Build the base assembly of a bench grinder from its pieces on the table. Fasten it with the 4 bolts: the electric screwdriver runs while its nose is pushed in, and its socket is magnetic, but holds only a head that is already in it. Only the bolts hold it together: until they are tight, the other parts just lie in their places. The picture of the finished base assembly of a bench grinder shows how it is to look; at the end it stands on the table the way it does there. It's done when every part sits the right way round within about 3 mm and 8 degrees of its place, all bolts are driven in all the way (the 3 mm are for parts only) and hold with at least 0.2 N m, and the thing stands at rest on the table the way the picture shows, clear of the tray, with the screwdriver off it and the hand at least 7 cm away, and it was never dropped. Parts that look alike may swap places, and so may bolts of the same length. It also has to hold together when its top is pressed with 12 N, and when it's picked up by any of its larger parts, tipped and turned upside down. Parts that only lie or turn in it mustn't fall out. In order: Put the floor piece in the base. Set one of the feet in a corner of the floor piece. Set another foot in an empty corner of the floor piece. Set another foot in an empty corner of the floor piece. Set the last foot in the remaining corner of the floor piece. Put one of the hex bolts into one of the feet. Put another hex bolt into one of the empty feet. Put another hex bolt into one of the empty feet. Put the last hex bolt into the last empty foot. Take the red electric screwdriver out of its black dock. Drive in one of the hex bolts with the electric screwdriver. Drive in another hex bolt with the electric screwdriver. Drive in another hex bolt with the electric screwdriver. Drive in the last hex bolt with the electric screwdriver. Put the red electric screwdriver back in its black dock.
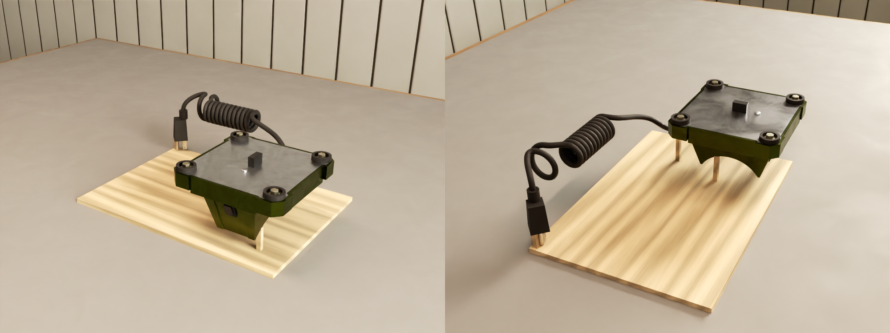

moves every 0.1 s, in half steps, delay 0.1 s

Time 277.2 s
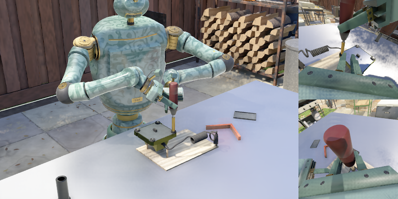C524 R528658600582557492492497400036e412648610 L517675617488535407401506515015e593644693

hold
R500508500
R499508502
R497508501
hold
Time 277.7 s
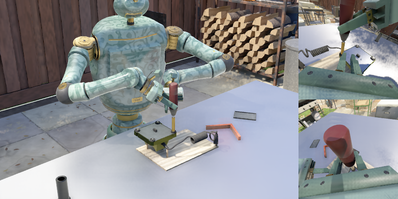C524 R528659600582557492492497400036e412649610 L517675617488535407401506515015e593644693

R496510499
R498510499
hold
R500508500
R500510500
